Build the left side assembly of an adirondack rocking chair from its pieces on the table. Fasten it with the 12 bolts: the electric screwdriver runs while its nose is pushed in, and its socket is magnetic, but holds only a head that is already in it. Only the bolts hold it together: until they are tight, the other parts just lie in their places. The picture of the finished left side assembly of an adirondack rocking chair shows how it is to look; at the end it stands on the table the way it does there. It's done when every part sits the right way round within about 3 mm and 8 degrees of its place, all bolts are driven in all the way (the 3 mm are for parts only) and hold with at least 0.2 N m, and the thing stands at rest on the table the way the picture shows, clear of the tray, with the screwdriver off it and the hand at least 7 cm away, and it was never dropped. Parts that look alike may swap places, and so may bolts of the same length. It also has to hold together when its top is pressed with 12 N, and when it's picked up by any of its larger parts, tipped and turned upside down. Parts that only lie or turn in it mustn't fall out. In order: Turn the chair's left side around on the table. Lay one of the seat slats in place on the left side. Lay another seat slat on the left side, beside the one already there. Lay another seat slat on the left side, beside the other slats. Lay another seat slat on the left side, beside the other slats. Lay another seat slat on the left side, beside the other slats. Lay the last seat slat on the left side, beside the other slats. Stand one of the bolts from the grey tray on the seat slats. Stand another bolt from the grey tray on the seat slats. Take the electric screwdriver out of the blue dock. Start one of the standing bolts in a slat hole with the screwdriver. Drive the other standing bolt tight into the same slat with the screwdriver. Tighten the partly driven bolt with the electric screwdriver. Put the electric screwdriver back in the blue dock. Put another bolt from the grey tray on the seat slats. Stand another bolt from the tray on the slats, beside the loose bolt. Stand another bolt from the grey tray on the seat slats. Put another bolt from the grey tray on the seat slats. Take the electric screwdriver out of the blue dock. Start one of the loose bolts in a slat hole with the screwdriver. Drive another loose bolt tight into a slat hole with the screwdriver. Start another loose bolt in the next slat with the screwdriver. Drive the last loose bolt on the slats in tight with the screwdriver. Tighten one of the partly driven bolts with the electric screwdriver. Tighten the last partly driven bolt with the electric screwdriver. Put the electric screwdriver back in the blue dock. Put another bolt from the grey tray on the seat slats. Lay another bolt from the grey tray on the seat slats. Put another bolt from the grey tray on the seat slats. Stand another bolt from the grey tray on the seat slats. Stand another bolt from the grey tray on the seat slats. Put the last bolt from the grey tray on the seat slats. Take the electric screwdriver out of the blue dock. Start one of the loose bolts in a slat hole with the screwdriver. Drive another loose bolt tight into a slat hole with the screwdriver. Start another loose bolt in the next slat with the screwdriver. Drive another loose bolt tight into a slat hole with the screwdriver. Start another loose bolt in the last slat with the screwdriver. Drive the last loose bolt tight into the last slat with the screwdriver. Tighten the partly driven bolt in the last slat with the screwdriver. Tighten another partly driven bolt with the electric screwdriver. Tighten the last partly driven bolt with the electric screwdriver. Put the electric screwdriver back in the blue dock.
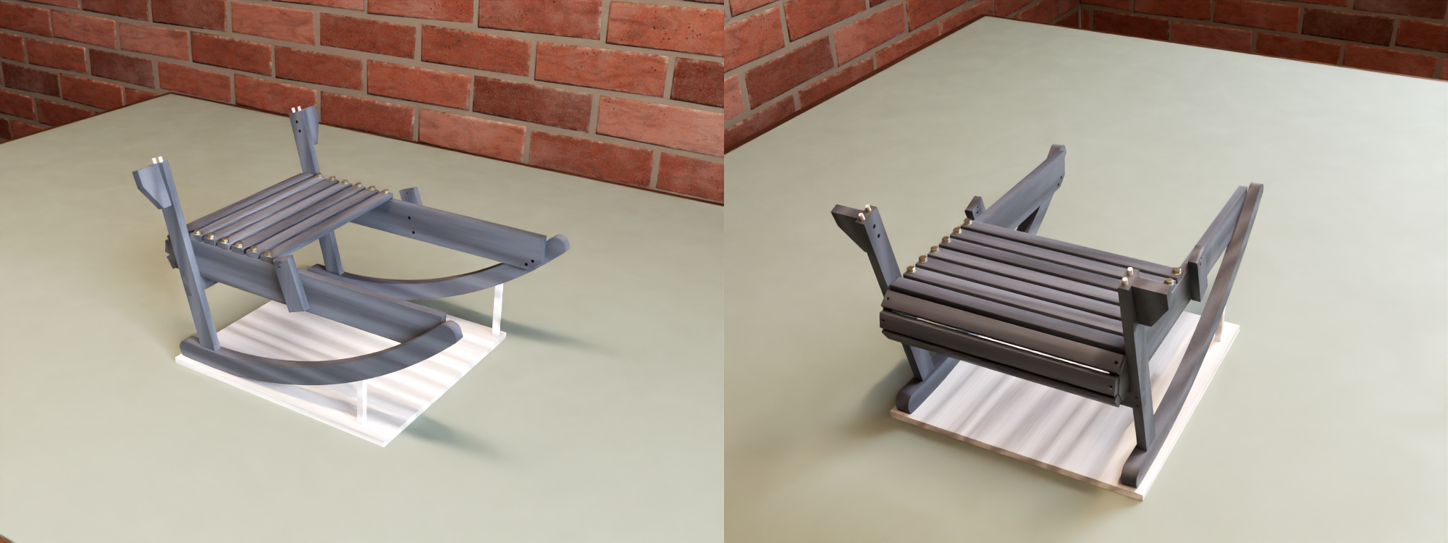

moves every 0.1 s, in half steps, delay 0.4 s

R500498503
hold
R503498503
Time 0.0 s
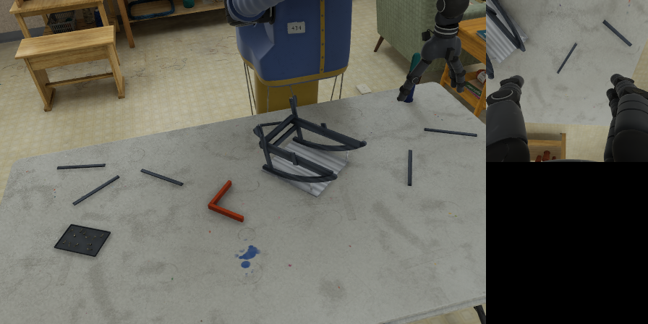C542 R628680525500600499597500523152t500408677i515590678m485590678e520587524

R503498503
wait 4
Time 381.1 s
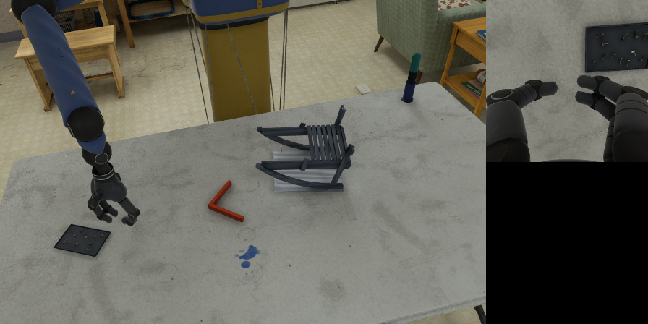C542 R384744461497600494408499539030t500473659i515525660m485526660e341606550

R466506495499504507500
R479502496
hold
R499496501
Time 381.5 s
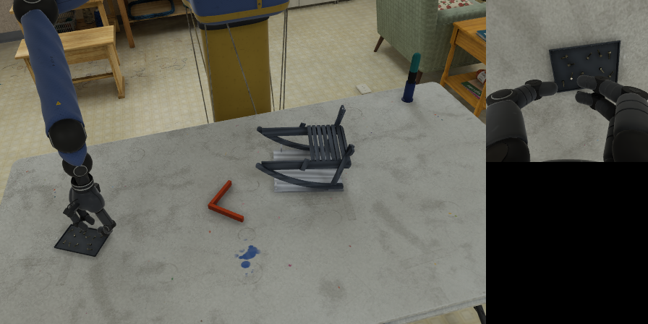C542 R367748457489599495410493544030t500473659i515525660m485526660e342609550

hold
hold
hold
hold
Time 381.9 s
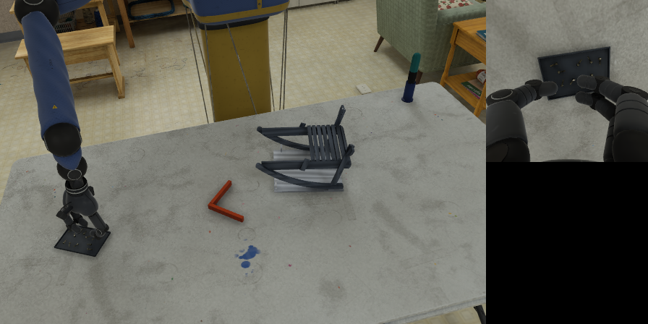C542 R362749456486599495411490545030t500473659i515525660m485526660e343609550

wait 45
Rt500503500i500497500m500498500
R501500501t500512500i500489500m500489500
R501508499500500497500t500512500i500488500m500488500
R501516499503500494500t500500499i500499499m500500499
R503524500503500491500t500500498i500499498m500499499
R504524498501500493500t500503497i500497498m500497498
R503522500501500496500t500507497i500494498
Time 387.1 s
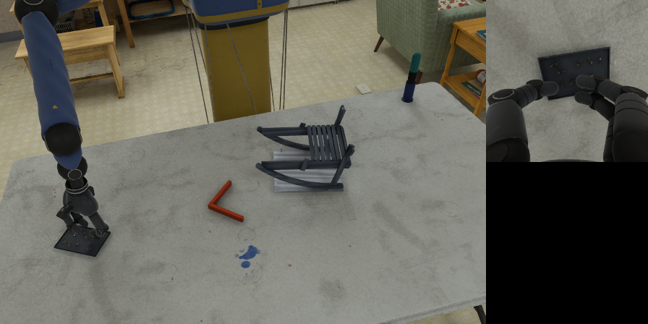C542 R361750456486599495411490545023t500477659i515522660m485523660e343610550

R503514500500500497500m500496499
R503508503m500497499
R500504503t500502500i500498500
R500504503i500498500m500498500
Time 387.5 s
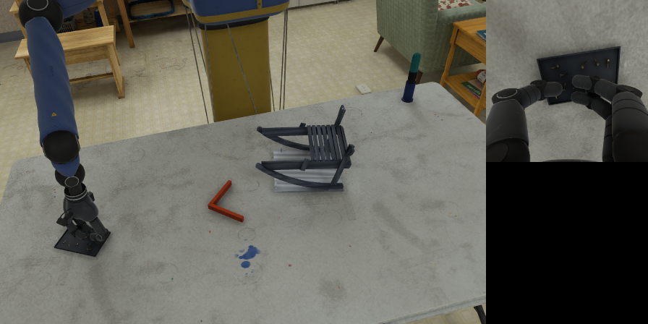C542 R362755455491600497411494545012t500482657i515516659m485517659e345613549

R500502503t500502500i500498500m500498500
R501500501t500502500i500498500m500498500
Rt500497503i500503502m500502502
Rt500496504m500502503
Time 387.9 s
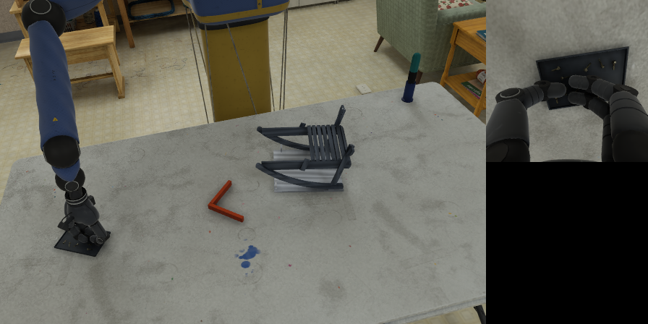C542 R362758455493600497411495545003t500487655i515512658m485513658e346615548

Rt500495504i500504503m500502502
hold
R503500503t500496503i500500501
Rt500496503m500502502
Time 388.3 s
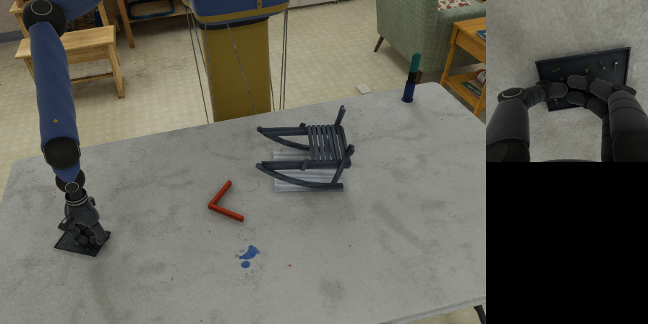C542 R362759455493600497411495545000t500489655i515510658m485511658e347616548

Rt500503501i500494499m500496501
R503502503t500504501
Ri500494500
Rt500499500i500499500m500500501
Rt500502499i500498499m500498500
Rt500504498i500496498m500496499
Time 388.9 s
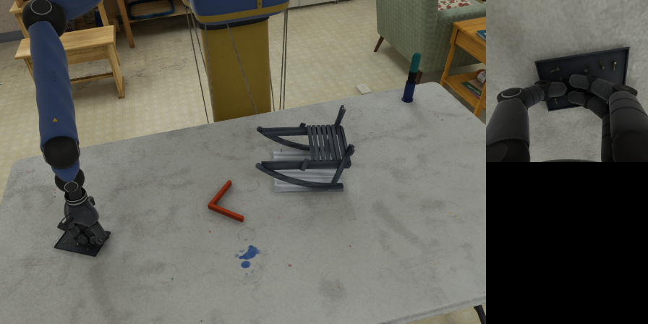C542 R362759455493600496411495545002t500487658i515512660m485512660e347616548

Rt500505498i500496498
Rm500497499
Ri500497498
Rt500501500i500498499m500499501
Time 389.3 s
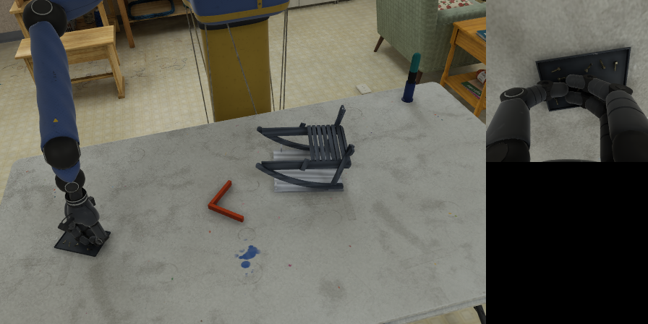C542 R362759455493600497411495545000t500491657i515507660m485508659e347616548

Rt500500501i500499500m500501502
hold
Rm500501501
Rm500500501
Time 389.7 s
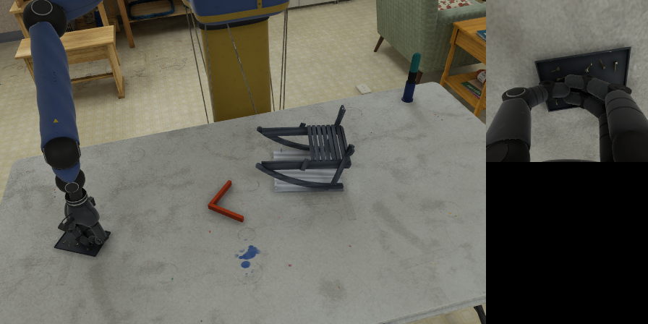C542 R362759455493600497411495545000t500493656i515506659m485505658e347616548

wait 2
R502498504
R502496504
R502492504t500501500
R500488503i500498499
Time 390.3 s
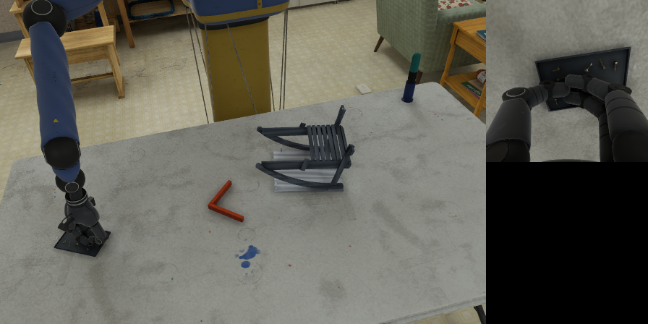C542 R362759455493600497411495545000t500493657i515506660m485505658e347616548

R500486503
R502484504
R502486504
hold
Rt500502499m500499500
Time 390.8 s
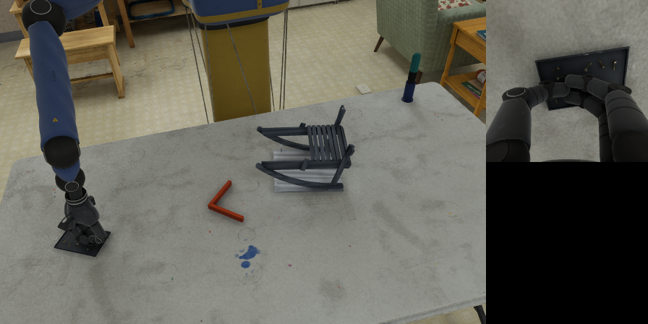C542 R362758455493600497411495545000t500493657i515506660m485505659e346615549

Ri500497499
hold
Ri500498499
hold
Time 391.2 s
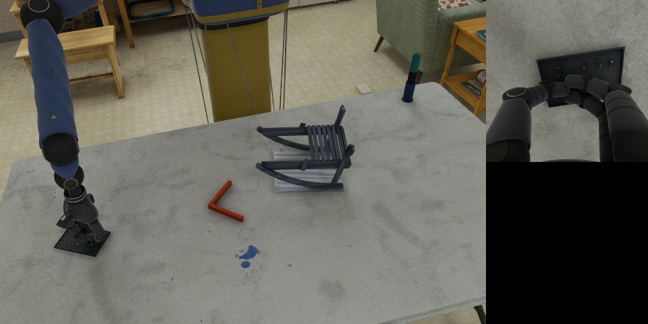C542 R362756455493600496411495545000t500493657i515506660m485505659e345614549

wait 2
R504494504
R511490505500498500500t500503499i500497498m500498499
R521484509500496500500
R536476517500492500500m500499499
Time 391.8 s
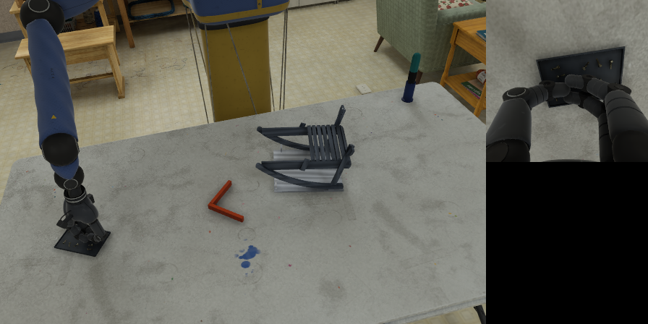C542 R362756455493600497411495545000t500494657i515506660m485504659e345614549

R550468523500490500500t500501499i500498499
R567456528501486499500m500501500
R579450533501482499500m500499500
R586446534501480499500t500502499
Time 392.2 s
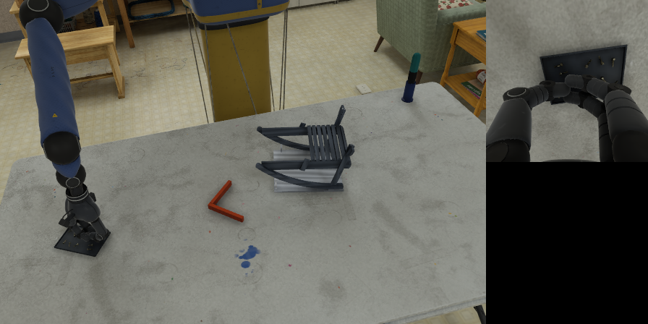C542 R364755456493600497410495544000t500494657i515506660m485504659e345613549

R587446536501480499500i500497498m500498499
R587446536503480500500i500498499m500499500e512476487
R587446536503480500500
R589446537503480497500
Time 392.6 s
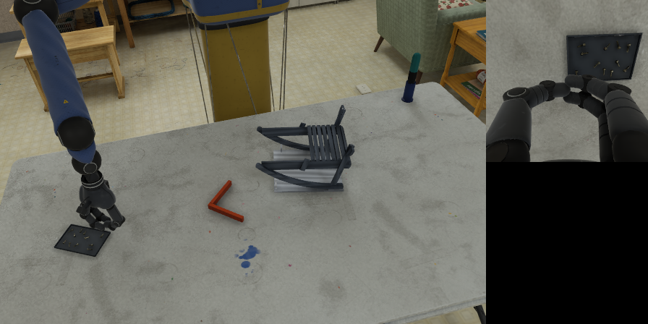C542 R378747461494600496406495534000t500494657i515506660m485504659e342608550

R589448537503480497500t500501499m500500499
R590450536503480500500
R591452534503480500500
R592456537501480499500t500503498i500497498m500499499e532482478
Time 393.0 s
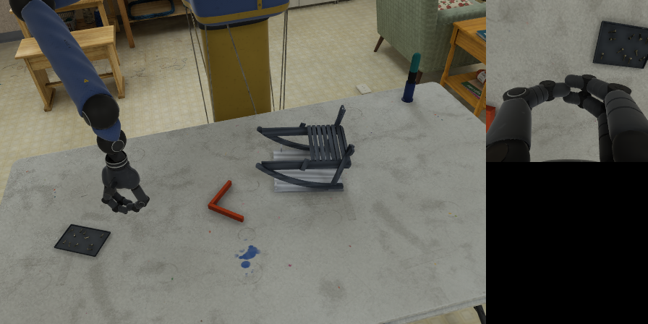C542 R397736468494600495402495519000t500494657i515506660m485504659e342602549

R593462541503478497500m500498499
R592474543503480500500
R592486543503480500500
R594492540501480499500
